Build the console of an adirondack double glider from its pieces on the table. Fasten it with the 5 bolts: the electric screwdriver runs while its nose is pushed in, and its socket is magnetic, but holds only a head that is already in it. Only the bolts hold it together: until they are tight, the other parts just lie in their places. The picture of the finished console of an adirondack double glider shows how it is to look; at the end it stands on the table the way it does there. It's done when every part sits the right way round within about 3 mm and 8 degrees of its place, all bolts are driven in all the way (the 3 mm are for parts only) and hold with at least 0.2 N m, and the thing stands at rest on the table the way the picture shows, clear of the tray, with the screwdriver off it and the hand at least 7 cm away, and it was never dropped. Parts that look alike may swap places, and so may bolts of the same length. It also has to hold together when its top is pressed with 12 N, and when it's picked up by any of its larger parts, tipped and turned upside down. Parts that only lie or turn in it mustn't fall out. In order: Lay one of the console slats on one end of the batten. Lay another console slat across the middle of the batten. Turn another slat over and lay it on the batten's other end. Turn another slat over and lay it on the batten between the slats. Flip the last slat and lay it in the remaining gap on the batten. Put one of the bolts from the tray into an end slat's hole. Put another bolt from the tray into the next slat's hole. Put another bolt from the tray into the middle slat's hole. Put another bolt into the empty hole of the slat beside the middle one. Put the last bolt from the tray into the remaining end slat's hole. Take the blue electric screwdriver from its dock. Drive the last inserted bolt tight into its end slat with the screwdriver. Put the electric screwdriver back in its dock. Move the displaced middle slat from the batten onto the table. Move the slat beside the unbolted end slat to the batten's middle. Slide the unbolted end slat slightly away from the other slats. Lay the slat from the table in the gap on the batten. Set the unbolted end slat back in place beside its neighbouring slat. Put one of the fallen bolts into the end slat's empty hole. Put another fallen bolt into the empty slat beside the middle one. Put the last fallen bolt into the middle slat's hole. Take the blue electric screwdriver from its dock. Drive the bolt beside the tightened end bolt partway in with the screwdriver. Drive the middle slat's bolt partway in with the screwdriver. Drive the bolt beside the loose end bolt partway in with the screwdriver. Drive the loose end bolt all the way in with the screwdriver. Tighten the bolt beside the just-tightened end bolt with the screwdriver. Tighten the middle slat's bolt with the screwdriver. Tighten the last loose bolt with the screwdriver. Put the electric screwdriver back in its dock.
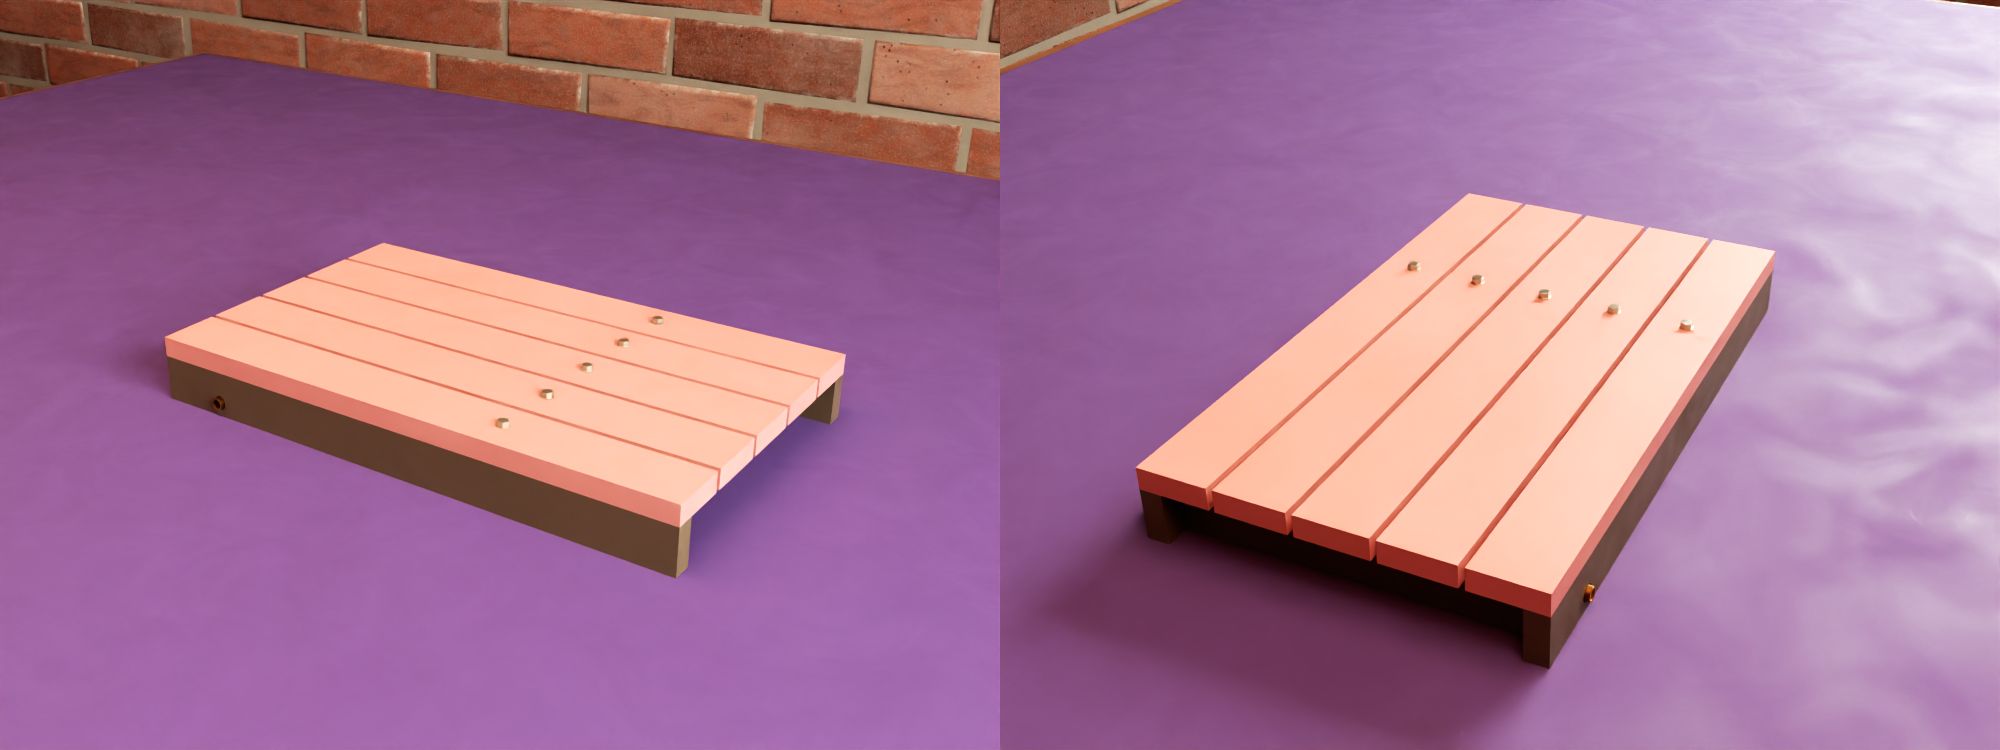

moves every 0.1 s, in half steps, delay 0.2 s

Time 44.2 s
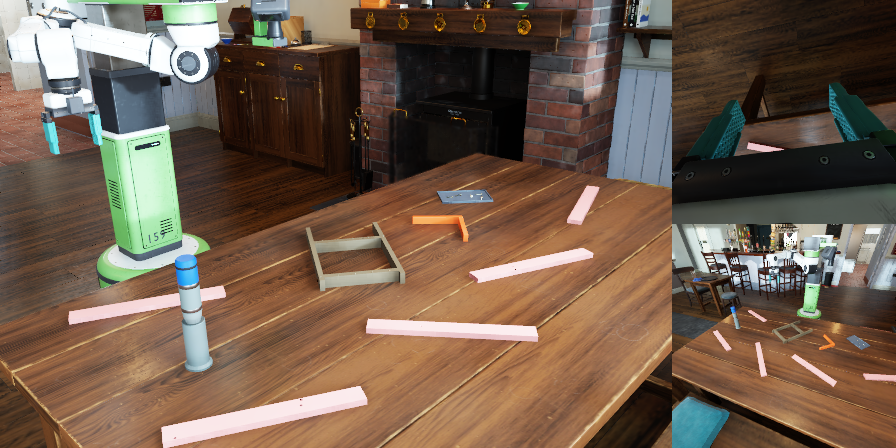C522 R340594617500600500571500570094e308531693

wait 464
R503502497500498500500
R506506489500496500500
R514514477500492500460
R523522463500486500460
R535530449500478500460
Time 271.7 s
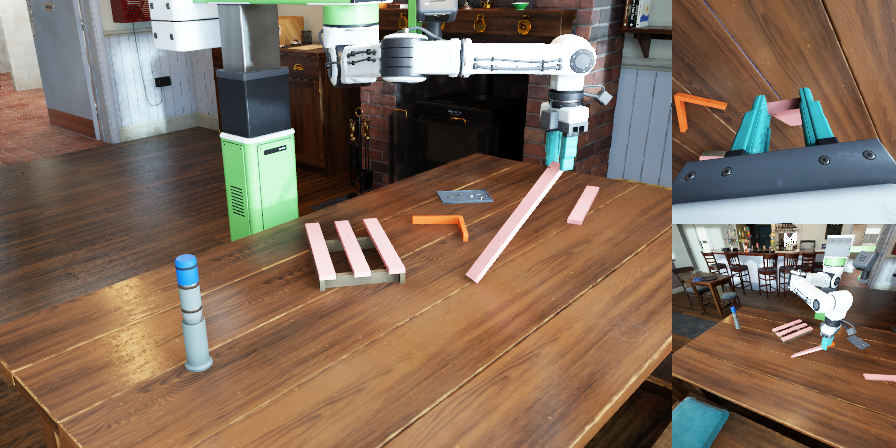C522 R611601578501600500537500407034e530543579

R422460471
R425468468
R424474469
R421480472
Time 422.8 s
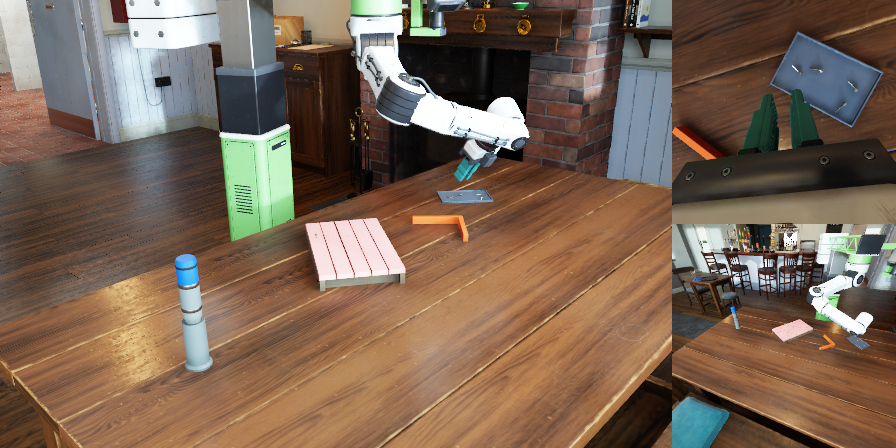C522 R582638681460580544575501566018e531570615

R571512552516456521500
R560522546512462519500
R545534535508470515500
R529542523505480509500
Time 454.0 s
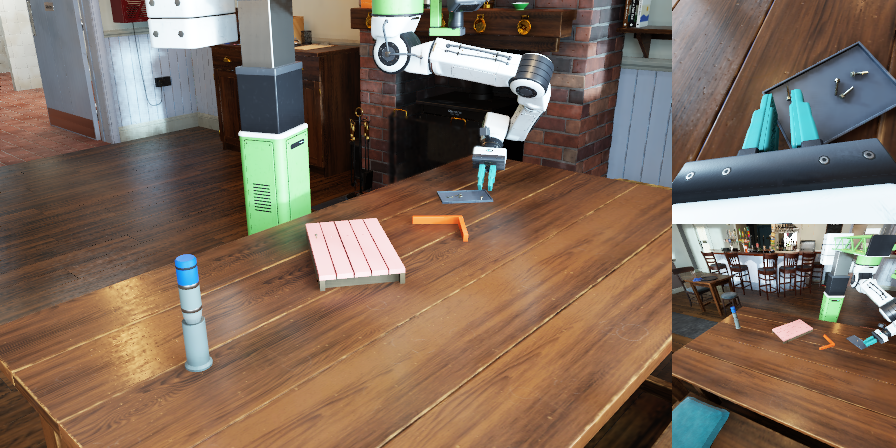C522 R601652694474561425405499532018e622568670

R489508485
R491508484
R494508487
R496508490
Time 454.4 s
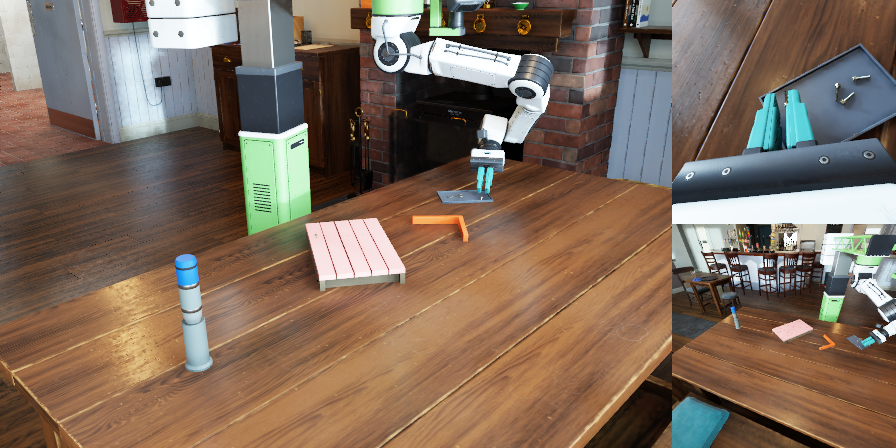C522 R599653691475562425405501532012e621569669

R496508493
R499506496
hold
R500502500
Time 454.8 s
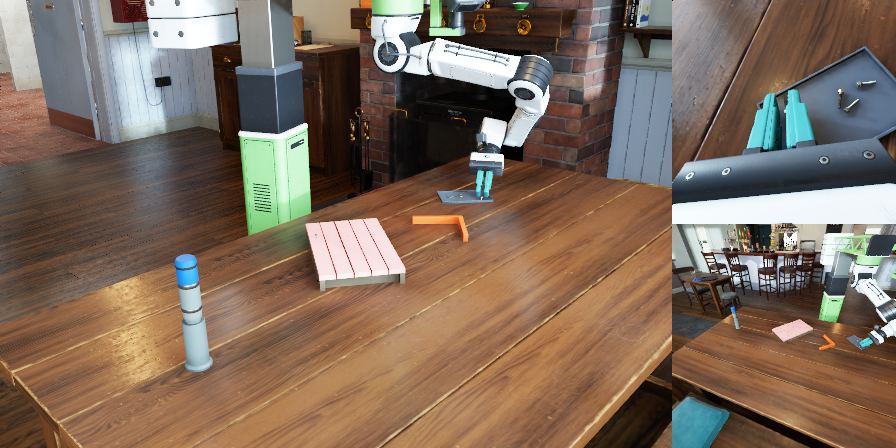C522 R598655689475562425405501532012e620569667

R497500500500500500488
hold
R500500500
hold
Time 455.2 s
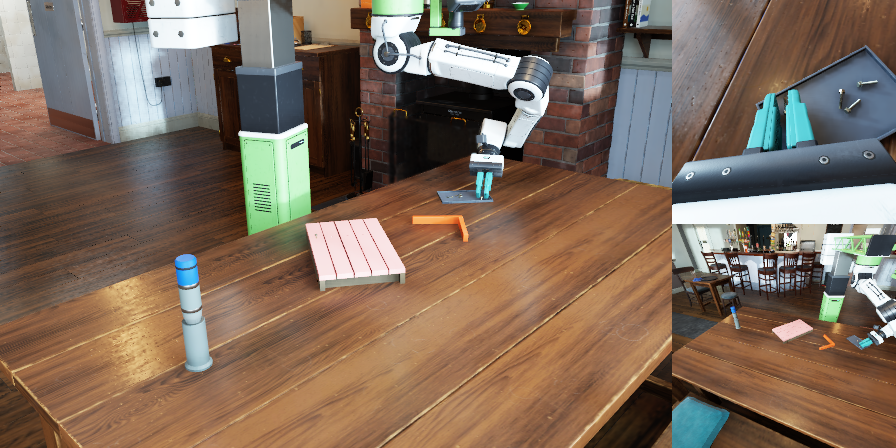C522 R598656689475562425405501532012e620570667

hold
hold
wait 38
R500494500
R499486501
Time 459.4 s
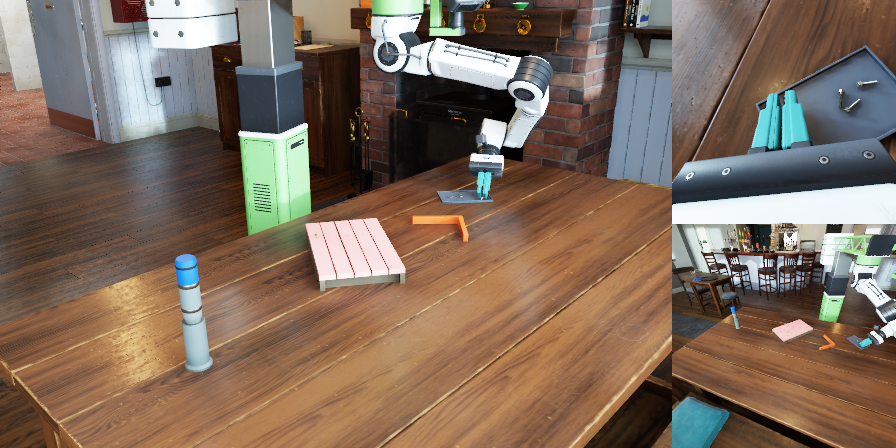C522 R598656689475561425405500532006e620570667

R499470501
R499454499
R495446494501506499500
R483446491504514499500
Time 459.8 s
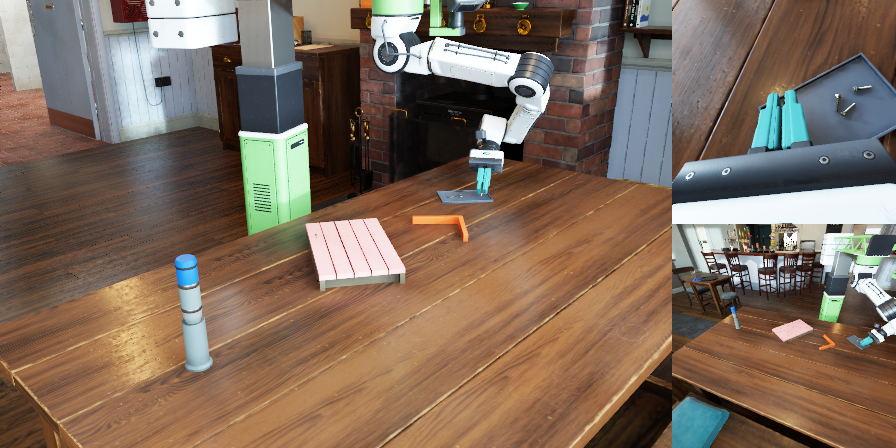C522 R598651689475562425405501532006e620567667

R468454483507524496500e465468437
R453466475512534492500
R441480467516544491500
R434488463519552488500
